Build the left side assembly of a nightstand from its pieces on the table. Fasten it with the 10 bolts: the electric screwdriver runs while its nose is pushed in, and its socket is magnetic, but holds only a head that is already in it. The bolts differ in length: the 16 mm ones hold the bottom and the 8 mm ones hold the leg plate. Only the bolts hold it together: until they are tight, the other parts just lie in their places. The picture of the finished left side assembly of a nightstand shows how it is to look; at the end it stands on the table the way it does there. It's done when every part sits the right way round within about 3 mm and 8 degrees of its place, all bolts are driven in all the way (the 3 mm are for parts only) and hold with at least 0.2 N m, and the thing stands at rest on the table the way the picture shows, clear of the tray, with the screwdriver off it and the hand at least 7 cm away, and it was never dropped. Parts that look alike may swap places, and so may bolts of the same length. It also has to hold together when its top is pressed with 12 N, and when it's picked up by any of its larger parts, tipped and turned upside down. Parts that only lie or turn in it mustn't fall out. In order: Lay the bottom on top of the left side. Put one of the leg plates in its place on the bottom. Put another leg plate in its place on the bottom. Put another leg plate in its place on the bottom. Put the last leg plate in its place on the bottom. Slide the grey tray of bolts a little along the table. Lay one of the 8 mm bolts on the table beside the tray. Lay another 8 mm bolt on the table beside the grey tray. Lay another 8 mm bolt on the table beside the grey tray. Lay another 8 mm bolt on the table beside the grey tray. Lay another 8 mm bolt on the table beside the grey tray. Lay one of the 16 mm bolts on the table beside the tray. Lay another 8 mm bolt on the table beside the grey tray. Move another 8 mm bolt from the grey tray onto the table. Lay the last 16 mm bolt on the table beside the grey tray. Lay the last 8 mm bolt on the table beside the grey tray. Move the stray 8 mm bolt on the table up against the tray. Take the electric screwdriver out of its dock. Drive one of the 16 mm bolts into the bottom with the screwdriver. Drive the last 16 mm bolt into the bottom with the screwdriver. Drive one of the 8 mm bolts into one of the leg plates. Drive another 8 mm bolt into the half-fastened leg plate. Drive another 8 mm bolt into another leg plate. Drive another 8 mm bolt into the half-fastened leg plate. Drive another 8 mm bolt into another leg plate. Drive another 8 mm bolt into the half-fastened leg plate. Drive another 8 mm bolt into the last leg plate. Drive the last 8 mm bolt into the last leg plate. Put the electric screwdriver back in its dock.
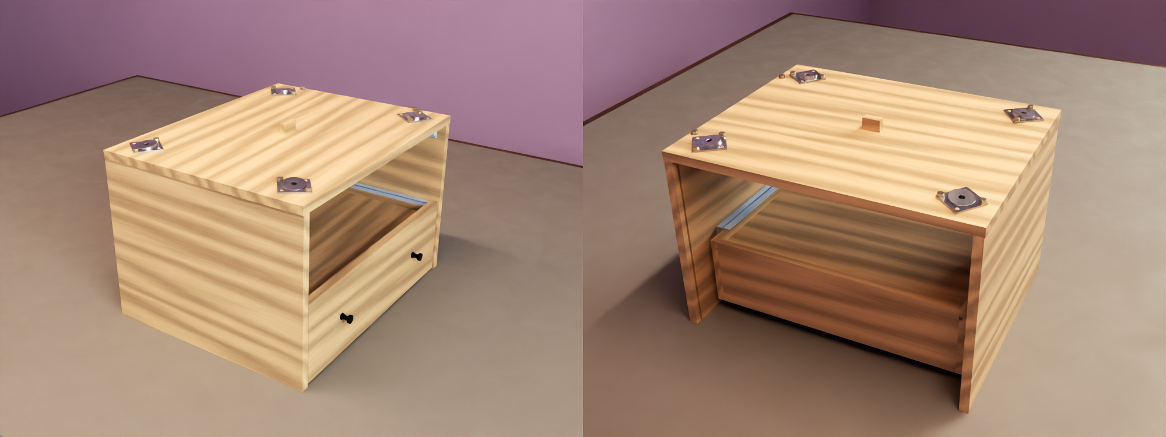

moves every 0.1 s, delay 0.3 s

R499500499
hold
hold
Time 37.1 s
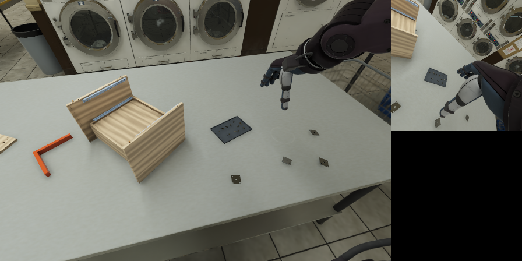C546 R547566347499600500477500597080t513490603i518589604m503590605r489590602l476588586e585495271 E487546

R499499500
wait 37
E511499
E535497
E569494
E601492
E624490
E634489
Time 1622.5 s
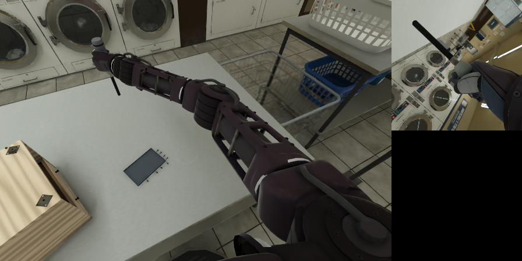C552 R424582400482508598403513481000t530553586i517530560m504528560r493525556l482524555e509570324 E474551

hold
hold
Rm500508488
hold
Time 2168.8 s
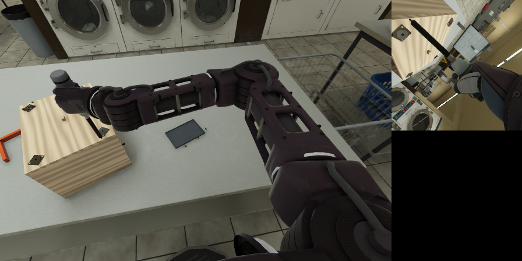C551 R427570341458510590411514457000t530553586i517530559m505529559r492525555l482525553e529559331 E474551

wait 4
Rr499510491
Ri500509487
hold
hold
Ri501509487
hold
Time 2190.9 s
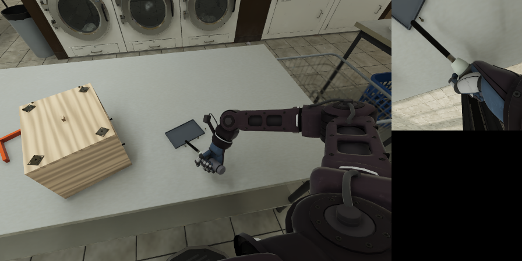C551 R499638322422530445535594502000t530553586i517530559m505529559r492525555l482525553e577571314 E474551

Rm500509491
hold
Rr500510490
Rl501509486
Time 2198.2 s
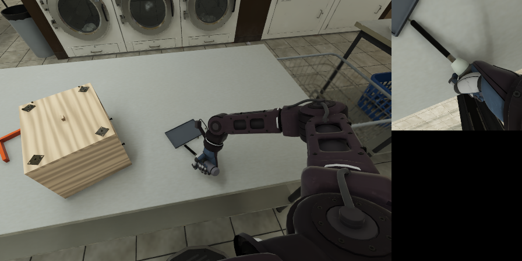C551 R497648325429542443546588507000t529553586i516530559m504529559r492526555l482525553e569574318 E474551

R498496500494505509500
R498496501494505509500
R499496500494504508500
R499496500496503506500
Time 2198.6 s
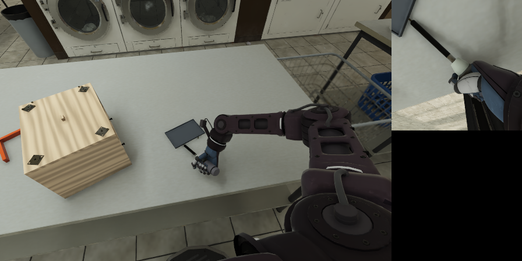C551 R496646325421527445534594496000t529553586i516530559m504529559r492526555l482525553e570576316 E474551

hold
Ri502509487
R500498499
hold
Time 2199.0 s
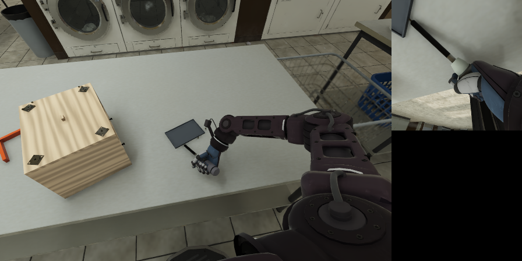C551 R495644326416514448524596488000t529553586i516530559m504529559r492526555l482525553e572579314 E474551

R499498499
Rl500509486
R501499498i501509487
R503499496
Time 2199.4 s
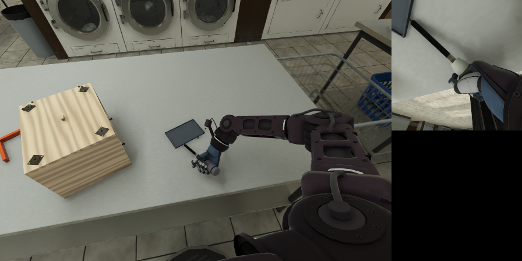C551 R495644325416514448524596488000t530553586i517530559m504529559r492526555l482525553e572579314 E474551

R503498494
R502498494
hold
R500499499m500509491l499508487
hold
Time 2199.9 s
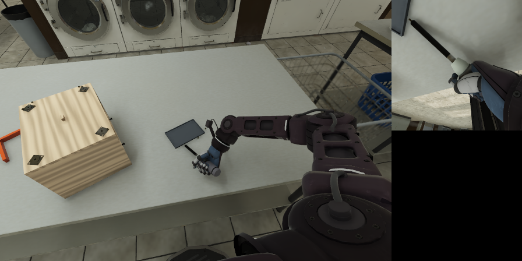C551 R496643324416514448524596488000t530553586i517530559m504529559r492526555l482525553e573578313 E474551

hold
hold
hold
hold
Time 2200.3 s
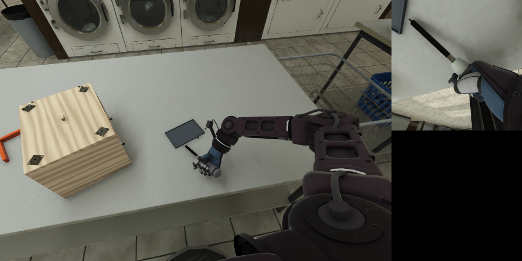C551 R497643324416514448524596488000t530553586i517530559m505529559r492526555l481525553e574578313 E474551

hold
Rl500509486
hold
Rl501509486
hold
Ri500509487
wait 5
Ri501509487
hold
hold
hold
Rl500509487
hold
hold
hold
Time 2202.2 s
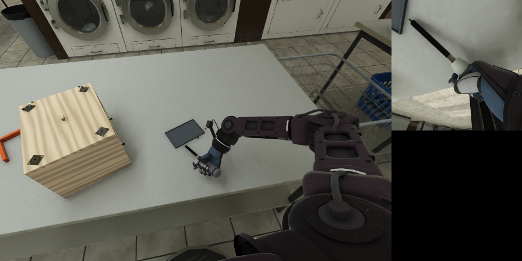C551 R497643324416514448524596488000t529553586i516530559m505529559r492526555l482525553e574578313 E474551

hold
R501497498
R503492494
R505485491i502509487
R506479490l499508487
R503475492502498500500
R499475496506493501500
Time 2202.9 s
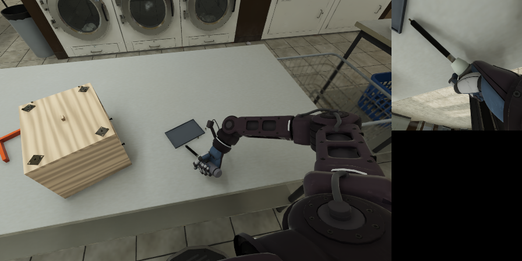C551 R497642323416514448524596488000t529553586i516530559m505529559r492526555l482525553e575577313 E474551

R493477501511487503500
R486480505516482504500
R482481507519479505500
R481481507520478505500e486493513
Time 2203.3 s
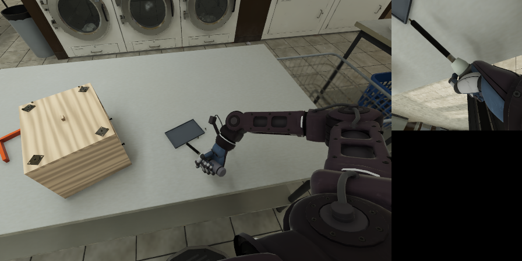C551 R499633320418516445524597492000t530553586i517530559m505529559r492526555l481525553e580572312 E474551

R481480507520478505500i501509486l501509486
R481481506520478505500
R481481506520478506500
R482481506520479506500
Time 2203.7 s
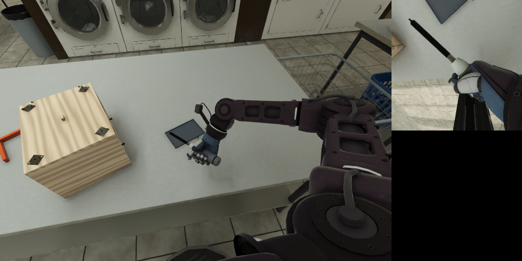C551 R493625322435526429514596523000t530553586i517530559m505529559r492526555l481525553e575569316 E474551

R482481506520479505500
R482481507521479504500
R482480508521478504500
R481481508521478503500
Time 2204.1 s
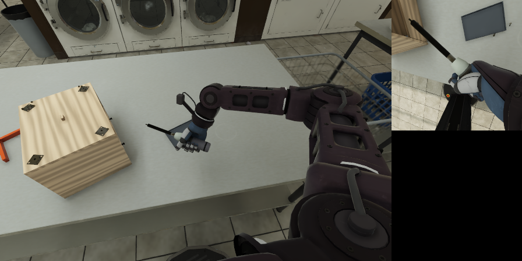C551 R486617325456544421494586551000t530553586i517530559m505529559r492526555l482525553e569566320 E474551

R482482508521479503500e483488509
R482481509521479503500i500509487
R483481509521479503500
R483481508521479503500e486485507
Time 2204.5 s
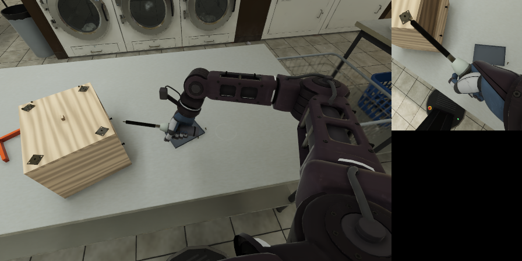C551 R479610328478565427470567568000t530553586i517530559m505529559r492526555l482525553e562563324 E474551

R483480507521479503500e488480506
R482480507521479503500
R482481507521479503500
R481482508522480502500l500509487
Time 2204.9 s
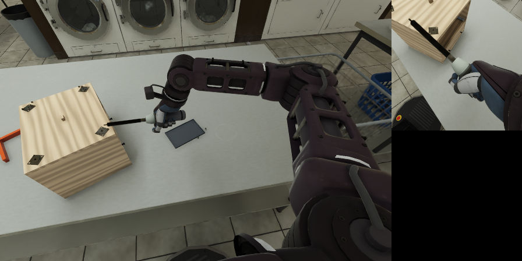C551 R473604333495584445446544572000t529553586i516530559m505529559r492526555l482525553e555558328 E474551

R480482508523481501500
R478482506524481500500i501509486
R478482505524481500500e485488503
R478483505524481500500
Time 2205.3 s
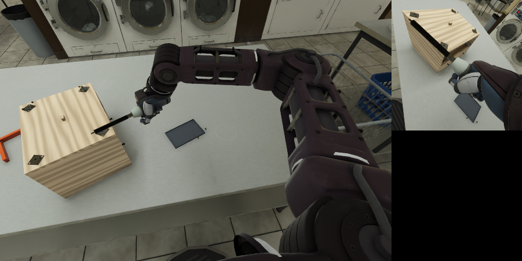C551 R466597337504596473423521561000t529553586i516530559m505529559r492526555l482525553e550553330 E474551

R478484505523481501500
R479483504523482501500
R479482503523482500500
R479483502524481500500
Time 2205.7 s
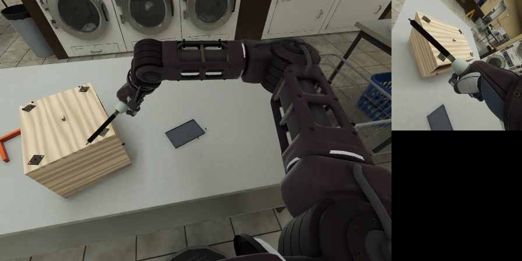C551 R457590342507599510409503541000t529553586i516530559m505529559r492526555l482525553e543548331 E474551

R479484500524482500500
R479485498525484500500
R479485495526486500500
R479485493526486500500i502509487
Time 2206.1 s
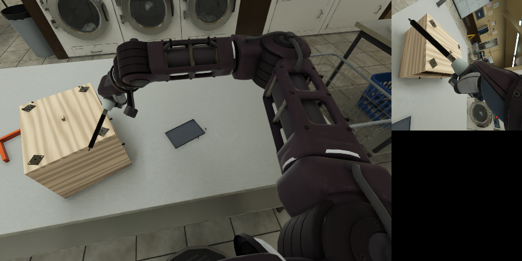C551 R448584345500590543401493514000t529553586i516530559m505529559r492526555l482525553e538546331 E474551

R480485491526486500500
R480486490527486500500
R479486490527487500500
R479486490526487500500
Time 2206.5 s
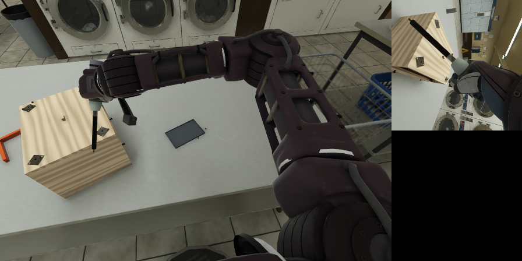C551 R439577345487568572401493489000t529553586i517530559m505529559r492526555l482525553e533545331 E474551

R480487490526487499500l499508487
R482490491526487499500
R485496493521489500500i501509487m499510492
R491505496511494500500
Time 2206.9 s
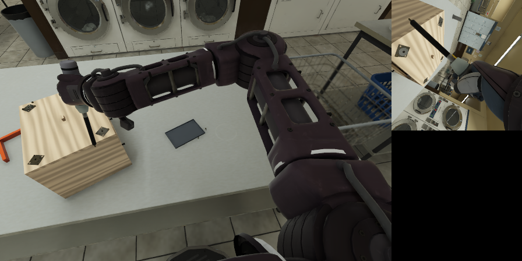C551 R430570343471536589405502468000t530553586i517530559m505529559r492526555l482525553e527545331 E474551

R496509498503498500500
R499506498l500509487
Rm500509491
R500499498499500500500
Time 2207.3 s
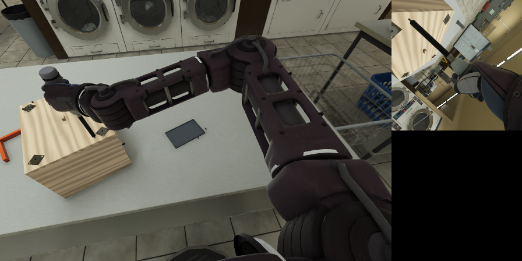C551 R423568341458510590411514457000t530553586i517530559m504529559r492526555l481525553e525548331 E474551

hold
Rl500509486
hold
hold
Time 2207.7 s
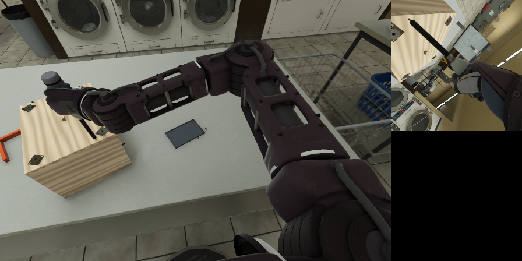C551 R423570340458510590411514457000t530553586i517530559m504529559r492526555l482525553e524549331 E474551

hold
hold
Ri500509487
Rl501509486
hold
Rm500509491
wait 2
Ri501509487
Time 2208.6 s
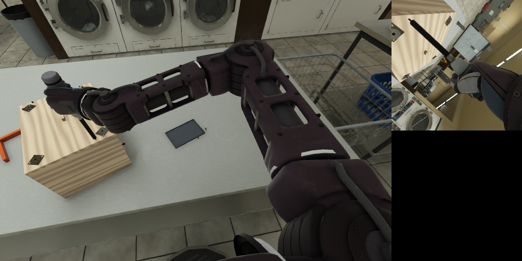C551 R423570340458510590411514457000t529553586i516530559m504529559r492526555l482525553e525549331 E474551

Rl500509486
hold
R499499499
R497500505
R495501511
R493501514499500500500
R493501515
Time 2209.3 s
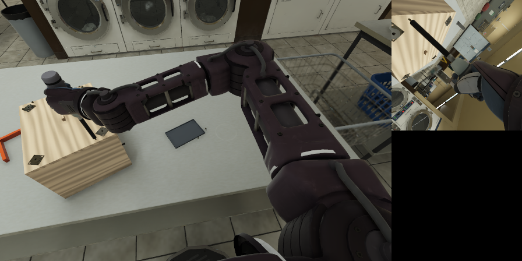C551 R423570341458510590411514457000t529553586i516530559m505529559r492526555l482525553e524549331 E474551

R495503511e498500500
R496505506l499509487
R498503502
R499500500
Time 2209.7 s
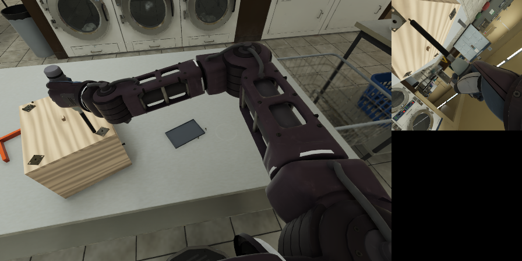C551 R421571347458510590411513457000t529553586i516530559m505529559r492526555l482525553e524550331 E474551

Ri502509487
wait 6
Ri501509487
R499500499
R498501499
R498502499
R499501498l500509486
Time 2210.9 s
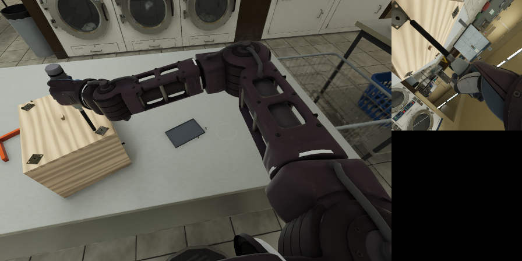C551 R420571349458510590411513457000t530553586i517530559m505529559r492526555l482525553e523549331 E474551

R500500498
R500500498
R499501499
hold
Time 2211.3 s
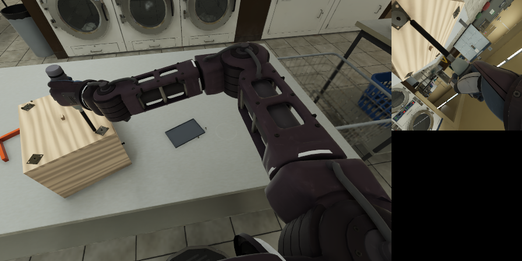C551 R419572349458510590411513457000t530553586i517530559m505529559r492526555l482525553e523550331 E474551

R500500499
R500501499
R500502498
R499502498i500509487
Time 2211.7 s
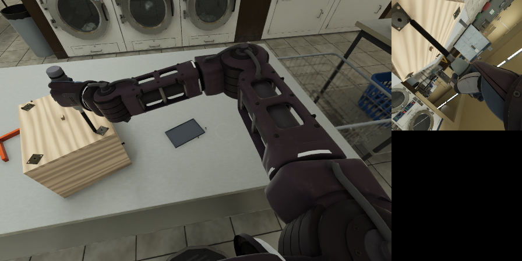C551 R419573349458511590411513457000t530553586i517530559m505529559r492526555l482525553e523551331 E474551

R499502498
R499499498
hold
hold
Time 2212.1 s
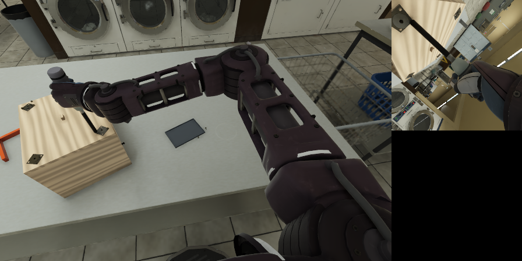C551 R419573349458511590411513457000t530553586i516530559m505529559r492526555l482525553e523551331 E474551

Ri501509487m500510492
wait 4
R500500499
R500502499m500509491l501509486
R499503499
R499504499
hold
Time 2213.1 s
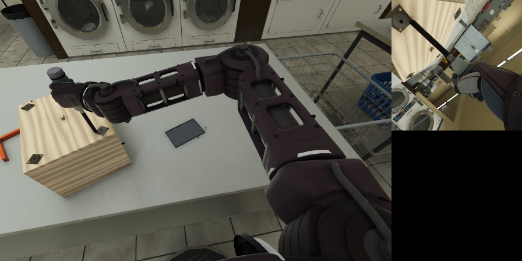C551 R419573349458511590411513457000t529553586i516530559m505529559r492526555l482525553e523551331 E474551

hold
R499503498i502509487
R499504498l500509486
hold
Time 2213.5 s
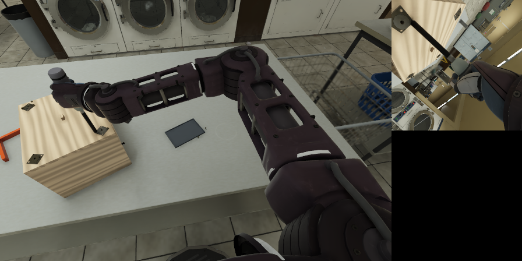C551 R419574350458511590411513457000t529553586i516530559m505529559r492526555l482525553e523552331 E474551

hold
hold
Rl500509487
Ri501509487
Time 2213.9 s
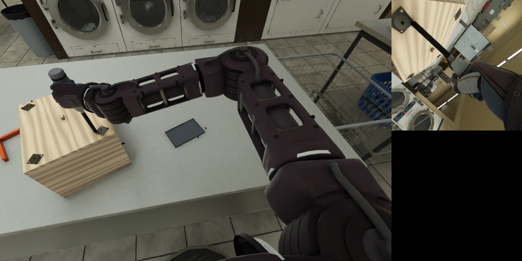C551 R419574349458511590411513457000t530553586i517530559m505529559r492526555l482525553e523552331 E474551

R499504499
hold
hold
Rm499509491l499508487
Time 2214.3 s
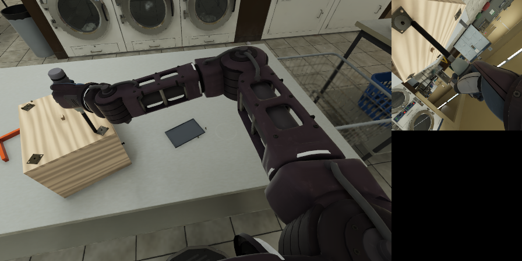C551 R419574349458511590411513457000t530553586i517530559m505529559r492526555l482525553e522552331 E474551

hold
R499504498
hold
hold
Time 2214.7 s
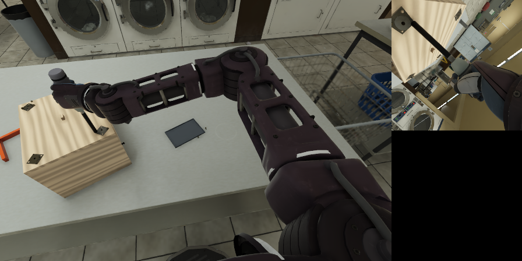C551 R419574350458511590411513457000t530553586i517530559m504529559r492526555l482525553e522552331 E474551

Rr500510490
hold
R499504499l501509487
Rm500509491r499510490
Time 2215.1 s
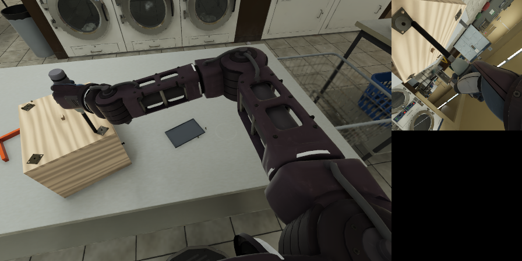C551 R419574349458511590411513457000t530553586i517530559m504529559r492526555l481525553e522552331 E474551

hold
hold
Ri501509487
hold
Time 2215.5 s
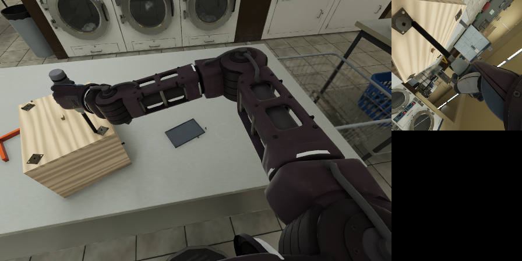C551 R419575350458511590411513457000t530553586i517530559m504529559r493526555l482525553e522552331 E474551

hold
Rm500509491l500508486
hold
hold
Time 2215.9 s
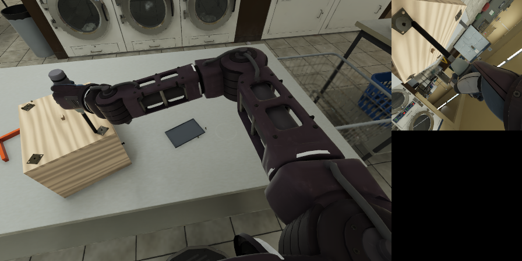C551 R419575349458511590411513456000t530553586i517530559m504529559r493526555l482525554e522552331 E474551

Re505567490
Rr498510490
R502501501500500501500
R500495498
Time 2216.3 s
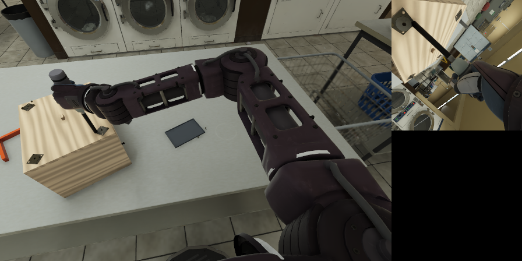C551 R419574349458511590411513457000t530553586i517530559m505529559r493526555l482525553e522553331 E474551

R501491497
R501486495
R501487495
Ri501509486
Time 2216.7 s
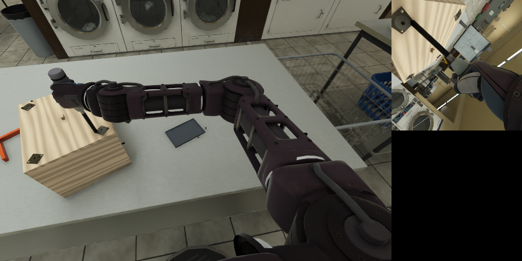C551 R419574349458511590411513456000t530553586i517530559m505529559r492526555l482525553e524568329 E474551

R499498498
Rr499510489
Rl500508486
hold
